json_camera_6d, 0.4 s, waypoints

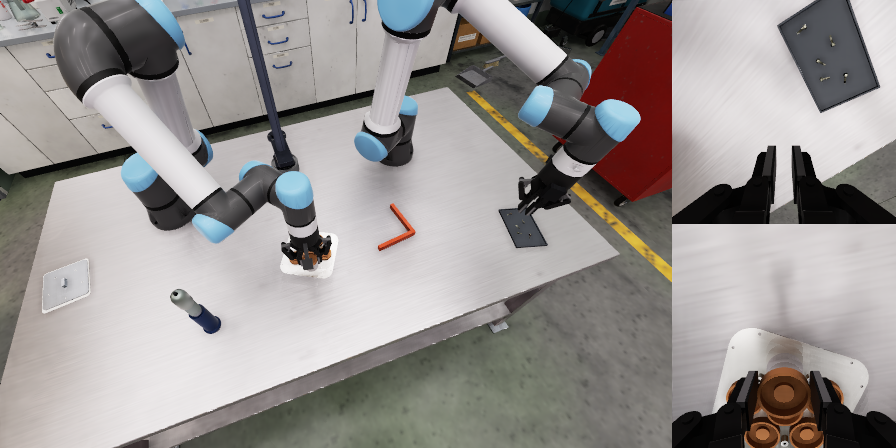R -75 98 867, 5 63 78, -99 15 -5, 42. L 518 -48 821, -10 57 82, 90 39 -17, 13. Camera 829, -4 -58 -81
{"right": {"position": [-0.075, 0.098, 0.867], "rotation": [0.145, 0.766, -0.627, -0.988, 0.146, -0.051], "gripper": 0.042}, "left": {"position": [0.518, -0.048, 0.821], "rotation": [0.418, -0.721, 0.553, 0.903, 0.394, -0.169], "gripper": 0.013}}

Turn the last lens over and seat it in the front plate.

{"right": {"position": [-0.075, 0.112, 0.889], "rotation": [0.147, 0.764, -0.628, -0.988, 0.143, -0.058], "gripper": 0.030}, "left": {"position": [0.577, -0.042, 0.870], "rotation": [0.494, -0.714, 0.495, 0.869, 0.386, -0.311], "gripper": 0.013}}
